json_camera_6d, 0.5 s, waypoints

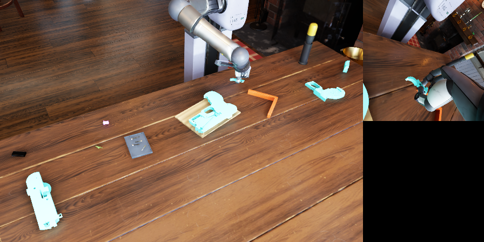R 249 -169 1394, -1 75 66, 48 -58 66, 0, tips 16 32 90, 16 47 91, 5 37 54, -9 36 48. Base. Camera 884, 1 -74 -67
{"arm": {"position": [0.249, -0.169, 1.394], "rotation": [-0.878, -0.325, 0.351, 0.478, -0.580, 0.659], "gripper": 0.000, "thumb": [0.016, 0.032, 0.090], "index": [0.016, 0.047, 0.091], "middle": [0.005, 0.037, 0.054], "ring": [-0.009, 0.036, 0.048]}, "base": [0.000, 0.000, 0.000]}

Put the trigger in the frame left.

{"arm": {"position": [0.155, -0.090, 1.314], "rotation": [-0.684, -0.494, 0.537, 0.730, -0.446, 0.519], "gripper": 0.000, "thumb": [0.016, 0.035, 0.088], "index": [0.017, 0.043, 0.089], "middle": [0.005, 0.037, 0.055], "ring": [-0.009, 0.035, 0.049]}, "base": [0.000, 0.000, 0.000]}
